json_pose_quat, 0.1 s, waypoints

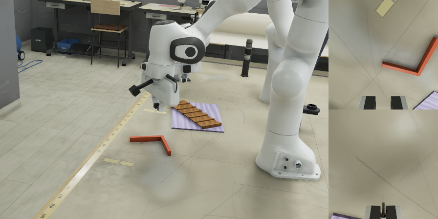R 525 -266 70, -12 9 -99, -77 -64 3, 6. L 481 470 200, 0 0 -100, 68 -74 0, 17. Camera 202 1715 701, 19 -91 -37, -97 -23 7
{"right": {"position": [0.525, -0.266, 0.070], "rotation": [0.017, -0.902, 0.426, 0.073], "gripper": 0.006}, "left": {"position": [0.481, 0.470, 0.200], "rotation": [0.000, -0.932, -0.364, -0.001], "gripper": 0.017}}

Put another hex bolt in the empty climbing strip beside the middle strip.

{"right": {"position": [0.516, -0.211, 0.069], "rotation": [0.048, -0.896, 0.417, 0.146], "gripper": 0.000}, "left": {"position": [0.480, 0.470, 0.200], "rotation": [0.003, -0.932, -0.362, 0.006]}}
